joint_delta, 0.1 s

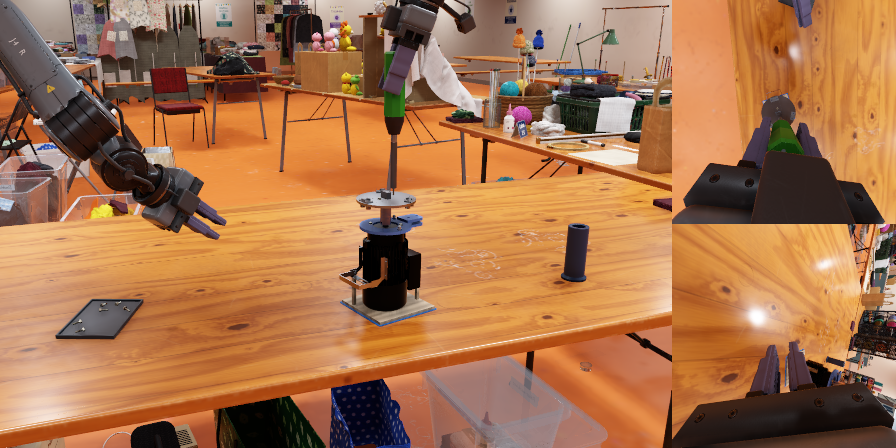R joints -6 48 -49 86 -45 10 70, 150 -178 911, -14 75 -65, -20 62 76, 16. L joints 74 38 -99 119 -64 -8 47, 317 73 1149, -16 -30 -94, -88 48 0, 37. Torso joints 719. Base. Camera 1160 -602 1236, -79 53 -29, 56 83 -1

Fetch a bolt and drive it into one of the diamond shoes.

R499517482515520478427497 L501500501501499501501463 B500500500
